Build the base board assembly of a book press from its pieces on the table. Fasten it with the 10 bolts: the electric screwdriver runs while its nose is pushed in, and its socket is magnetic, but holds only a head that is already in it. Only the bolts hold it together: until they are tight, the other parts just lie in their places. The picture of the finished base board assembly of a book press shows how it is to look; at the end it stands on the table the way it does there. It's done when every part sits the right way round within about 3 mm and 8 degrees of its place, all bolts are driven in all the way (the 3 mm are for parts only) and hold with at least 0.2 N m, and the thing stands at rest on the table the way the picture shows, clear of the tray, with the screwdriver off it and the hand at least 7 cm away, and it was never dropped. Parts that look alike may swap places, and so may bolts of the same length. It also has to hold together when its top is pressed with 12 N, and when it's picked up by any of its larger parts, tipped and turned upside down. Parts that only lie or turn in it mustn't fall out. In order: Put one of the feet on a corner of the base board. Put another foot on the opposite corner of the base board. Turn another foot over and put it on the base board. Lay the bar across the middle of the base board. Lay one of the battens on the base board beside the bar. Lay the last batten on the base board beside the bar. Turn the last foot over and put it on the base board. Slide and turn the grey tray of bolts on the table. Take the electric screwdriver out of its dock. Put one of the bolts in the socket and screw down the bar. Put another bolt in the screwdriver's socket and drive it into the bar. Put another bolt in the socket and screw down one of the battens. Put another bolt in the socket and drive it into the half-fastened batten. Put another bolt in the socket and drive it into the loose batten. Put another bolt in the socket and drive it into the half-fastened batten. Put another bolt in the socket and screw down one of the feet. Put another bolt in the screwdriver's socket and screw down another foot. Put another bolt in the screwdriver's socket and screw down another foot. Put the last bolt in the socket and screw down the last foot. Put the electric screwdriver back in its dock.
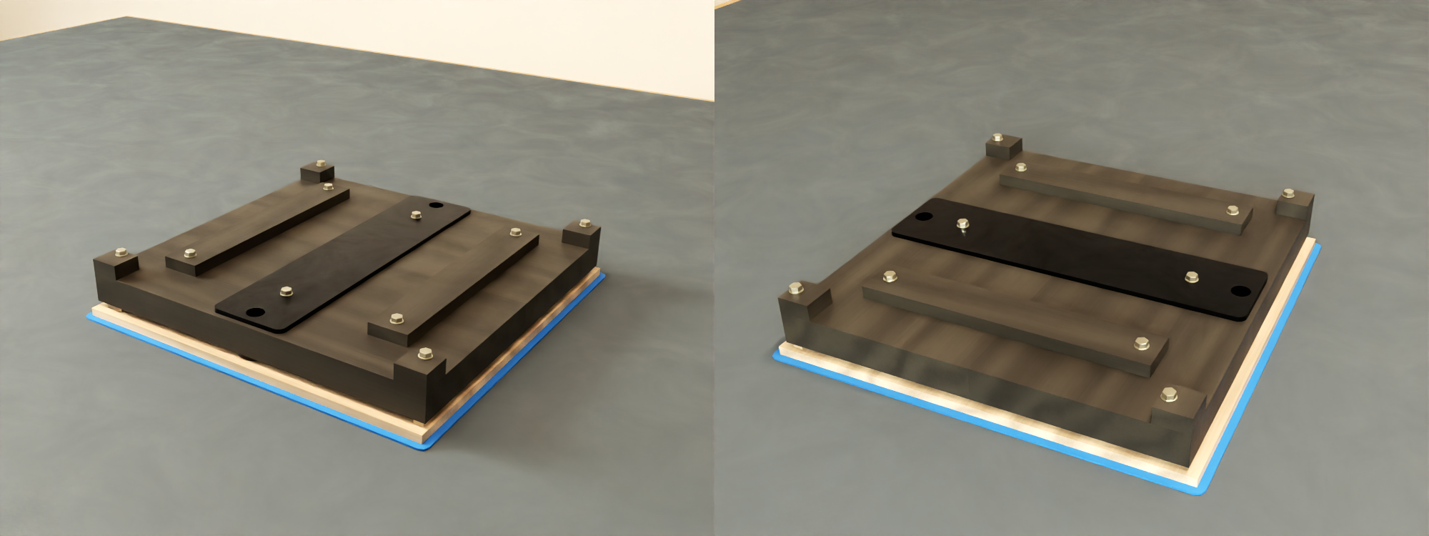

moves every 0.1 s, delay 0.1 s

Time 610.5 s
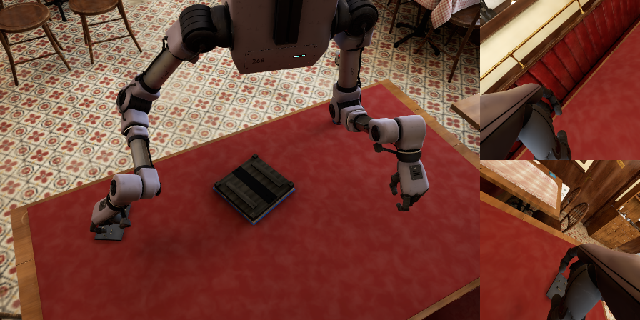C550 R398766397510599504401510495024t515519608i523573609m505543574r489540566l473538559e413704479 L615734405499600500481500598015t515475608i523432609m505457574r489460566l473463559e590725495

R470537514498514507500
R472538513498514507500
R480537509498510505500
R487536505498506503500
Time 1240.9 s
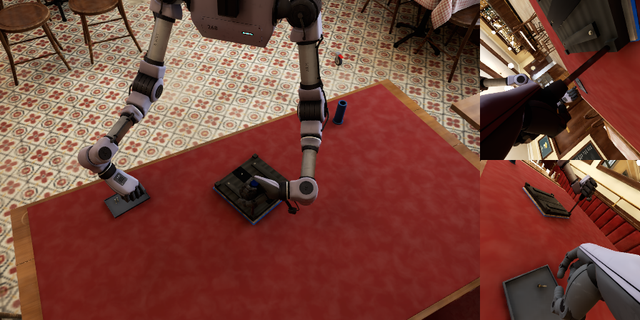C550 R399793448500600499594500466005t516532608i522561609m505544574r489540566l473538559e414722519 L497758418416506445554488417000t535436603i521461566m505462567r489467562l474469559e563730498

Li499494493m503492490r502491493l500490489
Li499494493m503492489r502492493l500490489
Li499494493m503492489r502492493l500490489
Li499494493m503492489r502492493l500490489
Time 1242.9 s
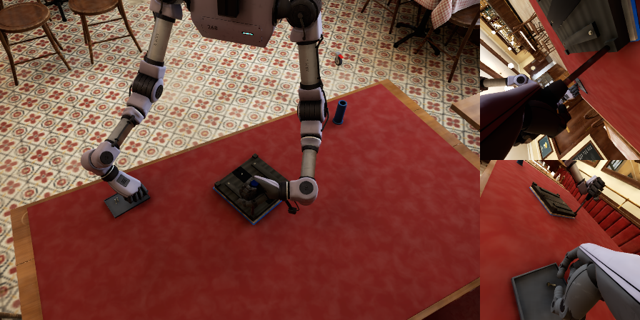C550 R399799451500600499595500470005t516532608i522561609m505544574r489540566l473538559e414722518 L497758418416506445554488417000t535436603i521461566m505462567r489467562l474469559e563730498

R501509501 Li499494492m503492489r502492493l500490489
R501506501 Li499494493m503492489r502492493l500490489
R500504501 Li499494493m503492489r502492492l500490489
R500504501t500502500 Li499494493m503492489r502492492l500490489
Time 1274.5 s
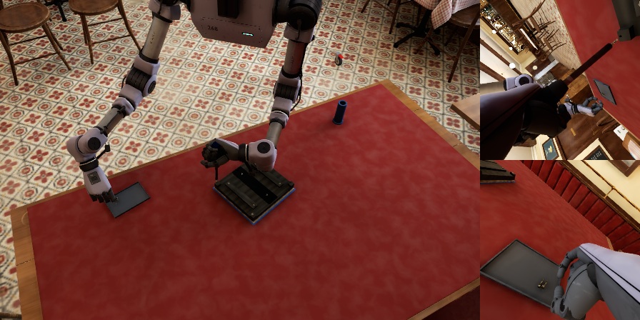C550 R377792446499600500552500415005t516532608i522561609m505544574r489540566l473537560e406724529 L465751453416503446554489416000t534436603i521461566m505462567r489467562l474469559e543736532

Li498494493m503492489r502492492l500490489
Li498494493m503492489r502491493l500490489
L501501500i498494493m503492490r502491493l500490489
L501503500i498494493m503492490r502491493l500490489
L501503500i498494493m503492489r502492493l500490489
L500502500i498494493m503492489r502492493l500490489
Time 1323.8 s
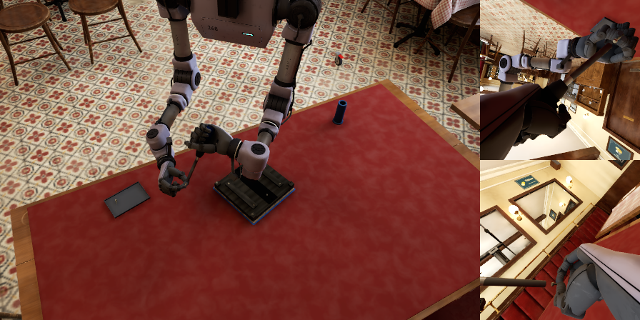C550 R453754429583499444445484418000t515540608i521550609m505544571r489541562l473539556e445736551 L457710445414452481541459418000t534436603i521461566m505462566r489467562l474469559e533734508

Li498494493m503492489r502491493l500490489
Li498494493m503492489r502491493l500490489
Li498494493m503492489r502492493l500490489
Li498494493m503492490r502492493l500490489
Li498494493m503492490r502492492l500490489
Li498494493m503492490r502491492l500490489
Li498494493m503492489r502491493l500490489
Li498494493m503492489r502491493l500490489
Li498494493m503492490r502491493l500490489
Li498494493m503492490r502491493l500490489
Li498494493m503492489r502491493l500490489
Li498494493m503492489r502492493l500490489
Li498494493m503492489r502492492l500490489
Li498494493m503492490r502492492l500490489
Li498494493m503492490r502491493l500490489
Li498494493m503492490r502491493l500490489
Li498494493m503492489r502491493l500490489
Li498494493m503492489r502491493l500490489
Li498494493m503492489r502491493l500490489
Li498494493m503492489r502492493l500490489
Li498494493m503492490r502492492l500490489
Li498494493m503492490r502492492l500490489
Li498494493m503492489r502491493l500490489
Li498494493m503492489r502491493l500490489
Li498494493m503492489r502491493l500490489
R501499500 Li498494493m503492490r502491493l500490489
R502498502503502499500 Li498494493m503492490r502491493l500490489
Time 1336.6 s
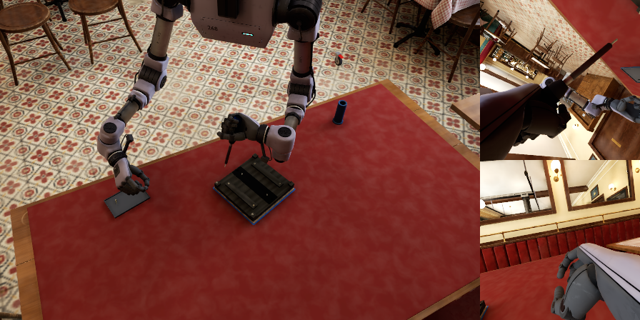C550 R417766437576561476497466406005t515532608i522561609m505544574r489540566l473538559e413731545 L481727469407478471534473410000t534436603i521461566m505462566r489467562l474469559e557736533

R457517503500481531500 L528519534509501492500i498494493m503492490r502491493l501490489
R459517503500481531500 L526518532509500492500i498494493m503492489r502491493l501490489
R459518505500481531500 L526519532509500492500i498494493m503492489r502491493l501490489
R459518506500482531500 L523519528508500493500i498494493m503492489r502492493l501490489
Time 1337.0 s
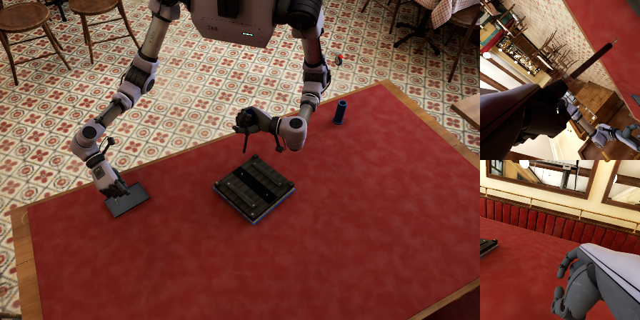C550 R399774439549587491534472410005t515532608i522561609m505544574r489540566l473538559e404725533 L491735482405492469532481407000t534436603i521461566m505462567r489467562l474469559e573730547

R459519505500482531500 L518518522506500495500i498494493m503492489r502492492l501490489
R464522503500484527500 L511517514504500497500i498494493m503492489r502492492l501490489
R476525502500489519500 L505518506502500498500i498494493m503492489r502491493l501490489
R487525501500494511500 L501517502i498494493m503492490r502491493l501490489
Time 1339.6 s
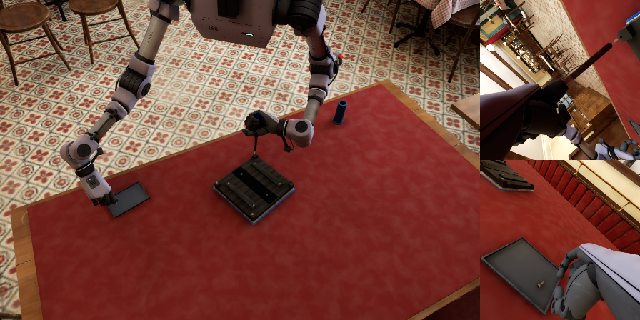C550 R377792442499600499569500427005t515532608i522561609m505544574r489540566l473538559e403718519 L500750493405503469531488406000t534436603i521461566m505462566r489467562l474469559e580725554

Li498494493m503492489r502491493l501490489
Li498493493m503492490r502491493l501490489
Li498494493m503492490r502491493l501490489
Li498494493m503492489r502491493l501490489
Li498494493m503492489r502492493l501490489
Li498494493m503492489r502492493l501490489
Li498494493m503492489r502492492l501490489
Li498494493m503492489r502492492l501490489
Li498494493m503492489r502491493l501490489
Li498494493m503492490r502491493l501490489
Li498494493m503492490r502491493l501490489
Li498494493m503492489r502491493l501490489
Li498494492m503492489r502491493l501490489
Li498494492m503492489r502492493l501490489
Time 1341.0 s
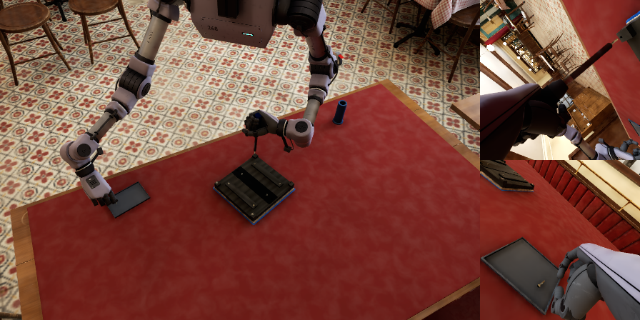C550 R377792442499600499569500427005t515532608i522561609m505544574r489540566l473538559e403718519 L500750493405503469531488406000t534436603i521461566m505462567r489467562l474469559e580725554

Li498493493m503492489r502492492l501490489
Li498493493m503492489r502492492l501490489
Li498493493m503492490r502491493l501490489
Li498493493m503492490r502491493l501490489
Li498493493m503492489r502491493l501490489
Li498494493m503492489r502491493l501490489
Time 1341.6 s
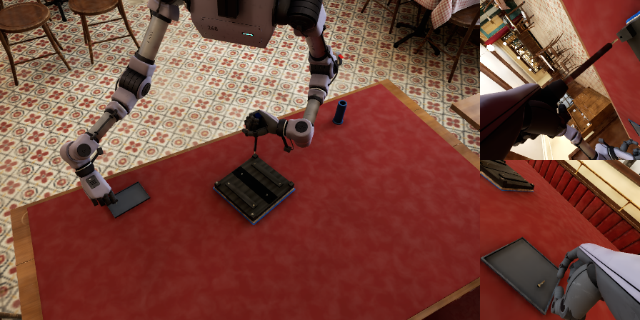C550 R377792442499600499569500427005t515532608i522561609m505544574r489540566l473538559e403718519 L500750493405503469531488406000t534436603i521461566m505462567r489467562l474469559e580725554

Li498494493m503492489r502491493l501490489
Li498494493m503492489r502492493l501490489
Li498493493m503492489r502492492l501490489
Li498493493m503492489r502492492l501490489
Li498494493m503492489r502491493l501490489
Li498494493m503492489r502491493l501490489
Li498494493m503492489r502491493l501490489
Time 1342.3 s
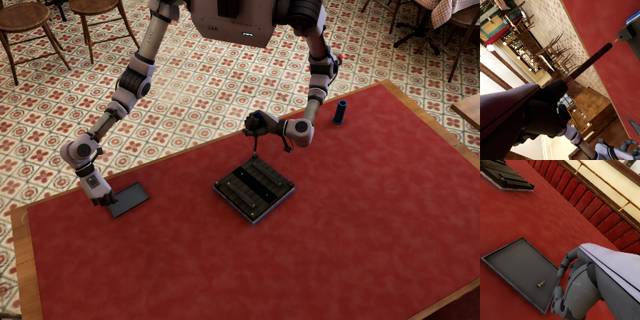C550 R377792442499600499569500427005t515532608i522561609m505544574r489540566l473538559e403718519 L500750493405503469531488406000t534436603i521461566m505462566r489467562l474469559e580725554

Li498493493m503492489r502491493l501490489
Li498493493m503492489r502491493l501490489
Li498494493m503492489r502492493l501490489
Li498494493m503492489r502492492l501490489
Li498494493m503492489r502492492l501490489
Li498494493m503492490r502491493l501490489
Li498493493m503492490r502491493l501490489
Li498494493m503492489r502491493l501490489
Li498494493m503492489r502491493l501490489
Li498494493m503492489r502491493l501490489
Li498494493m503492489r502492493l501490489
L500500500i498494493m503492489r502492492l501490489
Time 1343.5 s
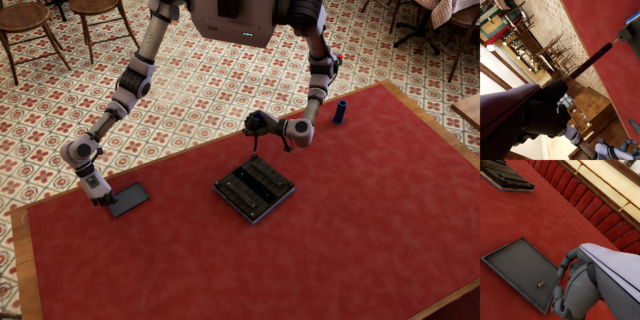C550 R377792442499600499569500427005t515532608i522561609m505544574r489540566l473538559e403718519 L500750493405503469531488406000t534436603i521461566m505462567r489467562l474469559e580725554

L499502499i498494493m503492489r502492492l501490489
L499503499i498494493m503492489r502491493l501490489
L499503499i498494493m503492490r502491493l501490489
L500502500i498494493m503492490r502491493l501490489
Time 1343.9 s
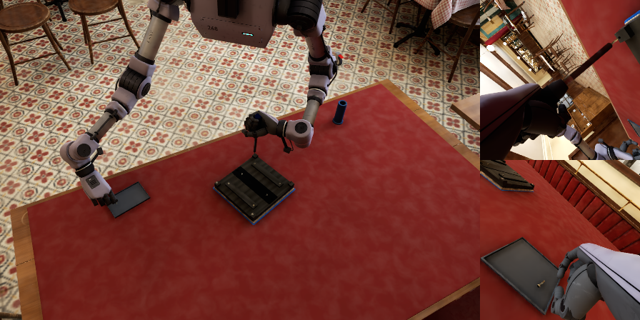C550 R377792442499600499569500427005t515532608i522561609m505544574r489540566l473538559e403718519 L499751492405503469531488406000t534436603i521461566m505462566r489467562l474469559e579725554

L500502500i498494493m503492489r502491493l501490489
L500502500i498494492m503492489r502491493l501490489
Li498494492m503492489r502492493l501490489
L500501500i498493493m503492489r502492492l501490489
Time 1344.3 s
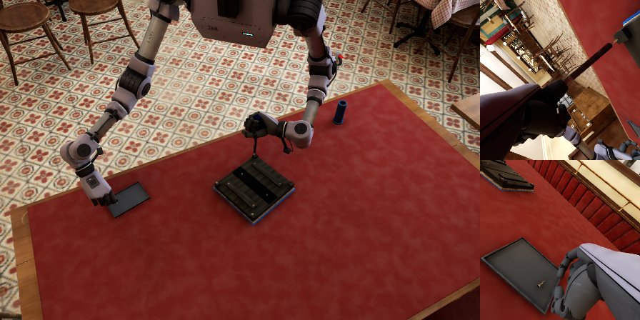C550 R377792443499600499569500427005t515532608i522561609m505544574r489540566l473538559e403718519 L499752492405503469531488406000t534436603i521461566m505462566r489467562l474469559e579725554

L500502500i498493493m503492489r502492492l501490489
L500503500i498493493m503492490r502491493l501490489
L500503500i498493493m503492490r502491493l501490489
L500502499i498493493m503492489r502491493l501490489
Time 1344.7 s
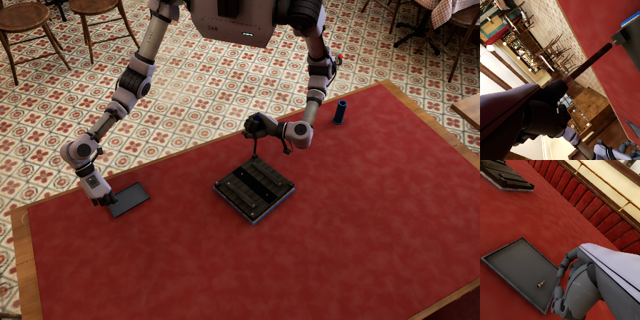C550 R377792442499600499569500427005t515532608i522561609m505544574r489540566l473538559e403718519 L499753492405503469531488406000t534436603i521461566m505462567r489467562l474469559e578726554

Li498494493m503492489r502491493l501490489
L500500500i498494493m503492489r502491493l501490489
Li498494493m503492489r502492493l501490489
Li498493493m503492489r502492492l501490489
Li498493493m503492489r502492492l501490489
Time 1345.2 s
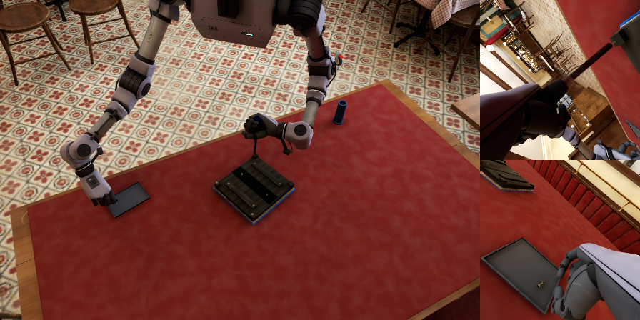C550 R377792443499600499569500427005t515532608i522561609m505544574r489540566l473538559e403718519 L499754492405503469531488406000t534436603i521461566m505462566r489467562l474469559e578726554

Li498494493m503492489r502491493l501490489
Li498494493m503492490r502491493l501490489
Li498493493m503492490r502491493l501490489
Li498493493m503492489r502491493l501490489
Li498494493m503492489r502491493l501490489
Li498494493m503492489r502492493l501490489
Li498494493m503492489r502492492l501490489
Li498494493m503492489r502492492l501490489
Li498493493m503492489r502491493l501490489
Li498493493m503492489r502491493l501490489
Li498494493m503492489r502491493l501490489
Li498494493m503492489r502491493l501490489
Li498494493m503492489r502491493l501490488
Li498494493m503492489r502492493l501490488
Li498494493m503492489r502492492l501490489
Li498494493m503492490r502492492l501490489
Li498493493m503492490r502491493l501490489
Li498493493m503492489r502491493l501490489
Li498494493m503492489r502491493l501490489
Li498494493m503492489r502491493l501490489
Li498494493m503492489r502491493l501490489
Li498494493m503492489r502491493l501490489
Li498494493m503492489r502492493l501490489
Li498494493m503492489r502492492l501490489
Li498494493m503492490r502492492l501490489
Li498494493m503492490r502491493l501490489
Li498494493m503492490r502491493l501490489
Li498494493m503492489r502491493l501490489
Li498494492m503492489r502491493l501490489
Li498494492m503492489r502491493l501490489
Li498493493m503492489r502491493l501490489
Li498493493m503492490r502492493l501490489
Li498493493m503492490r502492492l501490489
Li498493493m503492489r502492492l501490489
Li498493493m503492489r502491493l501490489
Li498493493m503492489r502491493l501490489
Li498494493m503492490r502491493l501490489
Li498494493m503492489r502491493l501490489
Li498493493m503492489r502491493l501490489
Li498493493m503492489r502491493l501490489
Li498494493m503492489r502492493l501490489
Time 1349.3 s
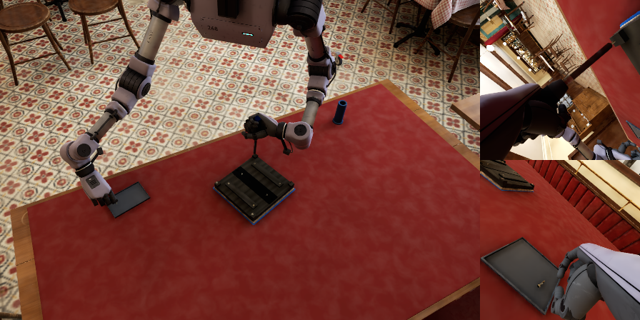C550 R377792442499600499569500427005t515532608i522561609m505544574r489540566l473538559e403718519 L499754492405503469531488406000t534436603i521461566m505462566r489467562l474469559e578726554

Li498494493m503492489r502492492l501490489
Li498494493m503492489r502492492l501490489
Li498493493m503492490r502491493l501490489
Li498493493m503492490r502491493l501490489
L500500500i498494493m503492489r502491493l501490489
L500502500i498494493m503492489r502491493l501490489
L500503500i498494493m503492489r502491493l501490489
L500504500i498493493m503492489r502491493l501490489
L500504500i498493493m503492490r502492493l501490489
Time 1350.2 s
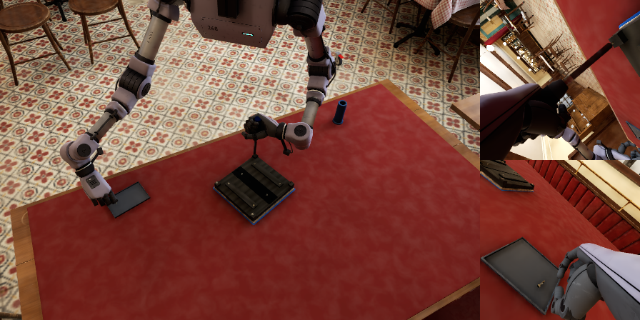C550 R377792442499600499569500427005t515532608i522561609m505544574r489540566l473538559e403718519 L499755492405503469531488406000t534436603i521461566m505462566r489467562l474469559e578726554

L500503500i498494493m503492489r502492492l501490489
Li498494493m503492489r502492492l501490489
Li498494493m503492489r502491493l501490489
Li498494493m503492490r502491493l501490489
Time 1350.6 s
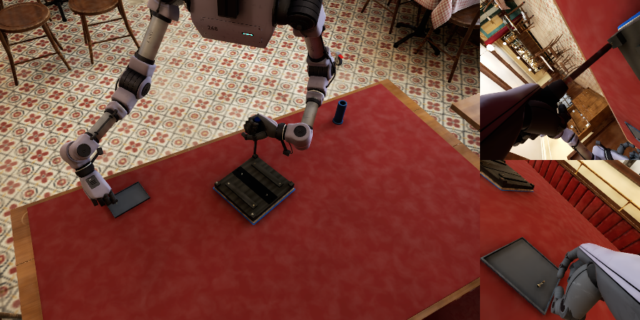C550 R377792442499600499569500427005t515532608i522561609m505544574r489540566l473538559e403718519 L499755492405504469531488406000t534436603i521461566m505462566r489467562l474469559e578726554

Li498494493m503492490r502491493l501490489
L501503501i498494492m503492489r502491493l501490489
L501504501i498494492m503492489r502491493l501490489
R500500501 Li498493493m503492489r502491493l501490489
Li498493493m503492489r502492493l501490489
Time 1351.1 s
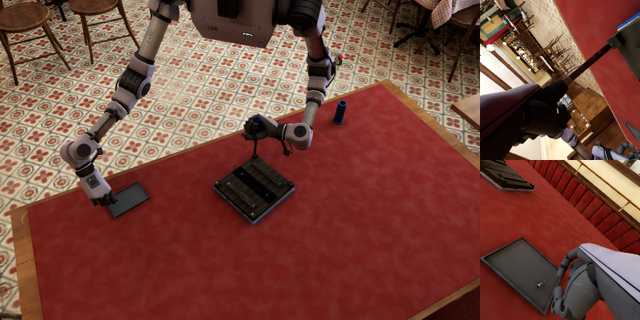C550 R377792442499600499569500427005t515532608i522561609m505544574r489540566l473538559e403718519 L499756492405504469531488406000t534436603i521461566m505462566r489467562l474469559e578726554

L500503501i498493493m503492489r502492492l501490489
Li498494493m503492489r502492492l501490489
L501503500i498494493m503492489r502491493l501490489
Li498493493m503492490r502491493l501490489
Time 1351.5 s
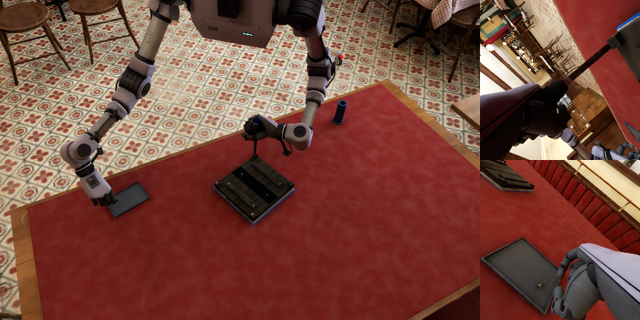C550 R377792443499600499569500427005t515532608i522561609m505544574r489540566l473538559e403718519 L499756492405504469531488406000t534436603i521461566m505462566r489467562l474469559e577726554

L501503501i498494493m503492490r502491493l501490489
Li498494493m503492489r502491493l501490489
L501504501i498494492m503492489r502491493l501490489
Li498494492m503492489r502491493l501490489
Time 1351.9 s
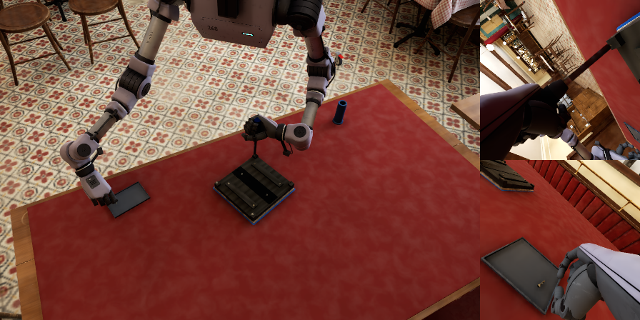C550 R377792443499600499569500427005t515532608i522561609m505544574r489540566l473538559e403718519 L499756492405504469531488406000t534436603i521461566m505462567r489467562l474469559e577726554

Li498494493m503492489r502491493l501490489
Li498493493m503492489r502491493l501490489
Li498493493m503492489r502492493l501490489
Li498494493m503492489r502492492l501490489
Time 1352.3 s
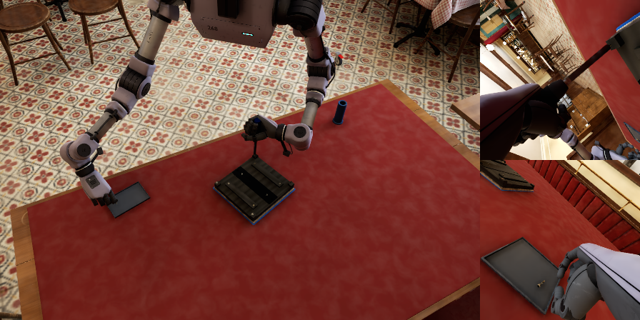C550 R377792443499600499569500427005t515532608i522561609m505544574r489540566l473538559e403718519 L499756492405504469531488406000t534436603i521461566m505462566r489467562l474469559e577726553

L501503501i498494493m503492489r502492492l501490489
Li498494493m503492489r502491493l501490489
L501504501i498494493m503492489r502491493l501490489
Li498494493m503492489r502491493l501490489
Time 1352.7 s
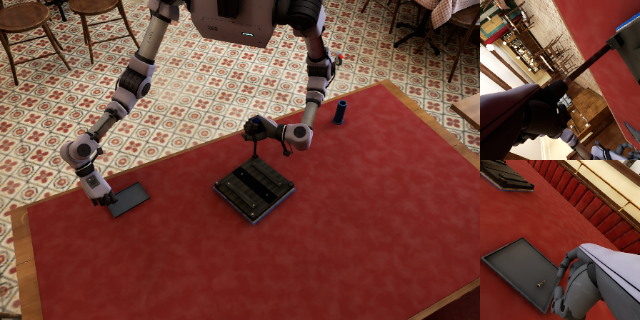C550 R377792443499600499569500427005t515532608i522561609m505544574r489540566l473538559e403718519 L499756492405504469531488406000t534436603i521461566m505462566r489467562l474469559e577726553

Li498494492m503492489r502491493l501490489
Li498494492m503492489r502491493l501490489
Li498494493m503492489r502491493l501490489
Li498493493m503492489r502491493l501490489
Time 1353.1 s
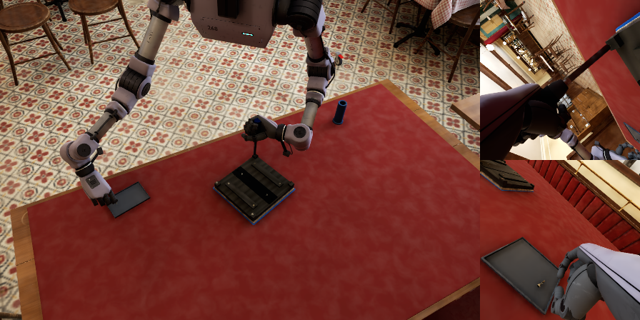C550 R377792443499600499569500427005t515532608i522561609m505544574r489540566l473538559e403718519 L499757492405504469531488406000t534436603i521461566m505462566r489467562l474469559e577726553

Li498493493m503492489r502492493l501490489
Li498494493m503492489r502492492l501490489
L501504501i498494493m503492489r502492492l501490489
Li498494493m503492489r502491493l501490489
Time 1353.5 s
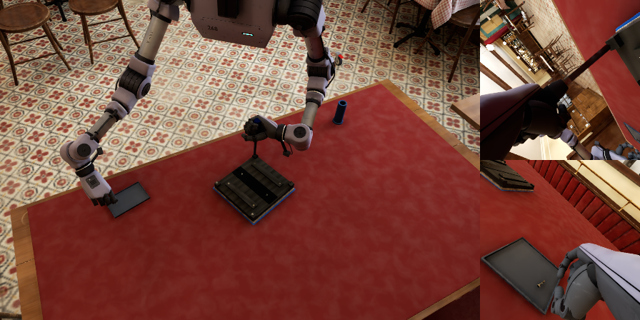C550 R377792443499600499569500427005t515532608i522561609m505544574r489540566l473538559e403718519 L499757492405504469531488406000t534436603i521461566m505462566r489467562l474469559e577726553

Li498494493m503492490r502491493l500490489
Li498494492m503492490r502491493l500490489
Li498494492m503492489r502491493l500490489
Li498494493m503492489r502491493l500490489
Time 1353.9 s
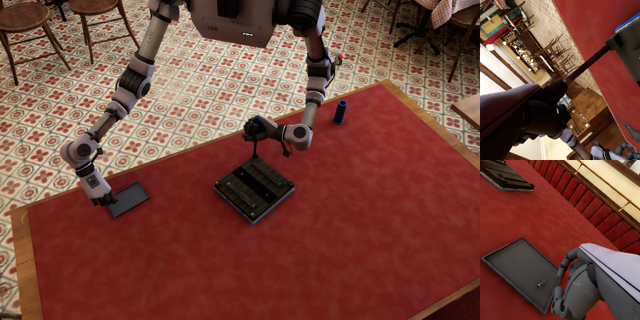C550 R377792443499600499569500427005t515532608i522561609m505544574r489540566l473538559e403718519 L499757492405504469531488406000t534436603i521461566m505462567r489467562l474469559e577726553

Li498493493m503492489r502491493l500490489
Li498493493m503492489r502491493l500490489
L501504501i498494493m503492489r502492493l500490489
Li498494493m503492489r502492492l500490489
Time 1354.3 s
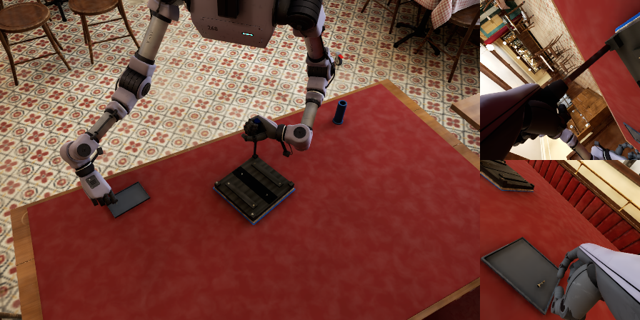C550 R377792443499600499569500427005t515532608i522561609m505544574r489540566l473538559e403718519 L499757492405504469531488406000t534436603i521461566m505462567r489467562l474469559e577726553

Li498494492m503492489r502492492l500490489
Li498494492m503492489r502491493l500490489
Li498493493m503492489r502491493l500490489
Li498493493m503492490r502491493l500490489
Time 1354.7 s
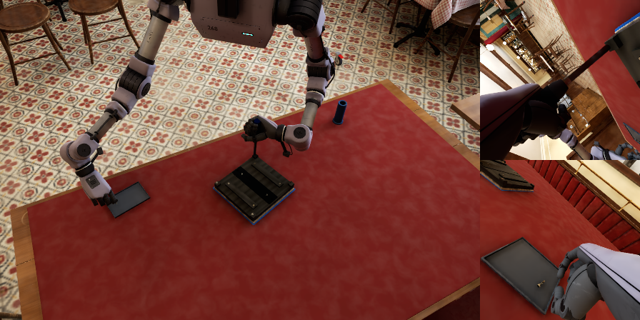C550 R377792443499600499569500427005t515532608i522561609m505544574r489540566l473538559e403718519 L499757492405504469531488406000t534436603i521461566m505462566r489467562l474469559e577726553

Li498493493m503492490r502491493l500490489
Li498494493m503492489r502491493l500490489
Li498494493m503492489r502491493l500490489
L501503501i498494492m503492489r502491493l500490489
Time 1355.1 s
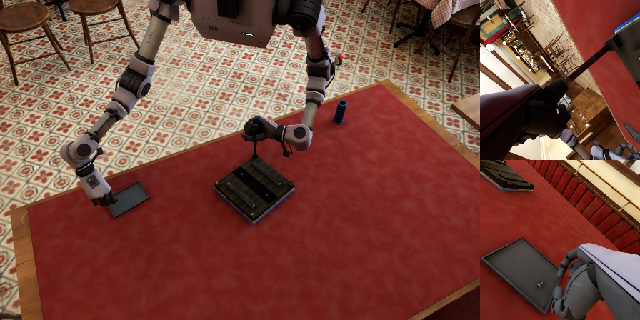C550 R377792443499600499569500427005t515532608i522561609m505544574r489540566l473538559e403718519 L499757492405504469531488406000t534436603i521461566m505462567r489467562l474469559e577726553

L501504501i498494492m503492489r502492493l500490489
Li498494493m503492489r502492493l500490489
L501503501i498493493m503492489r502491492l500490489
Li498493493m503492489r502491493l500490489
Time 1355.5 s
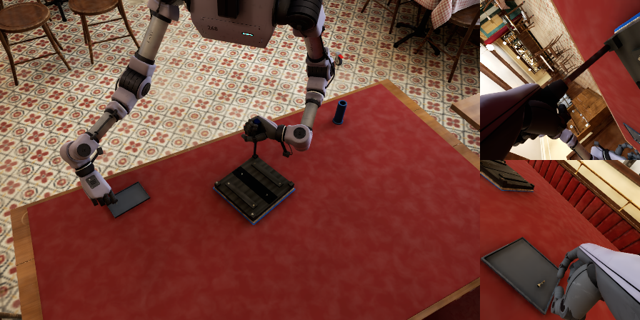C550 R377792443499600499569500427005t515532608i522561609m505544574r489540566l473538559e403718519 L499757492405504469531488406000t534436603i521461566m505462566r489467562l474469559e577726553

Li498494493m503492489r502491493l500490490
Li498494493m503492489r502491493l500490490
Li498493493m503492490r502491493l500490490
Li498494492m503492490r502492492l501490489
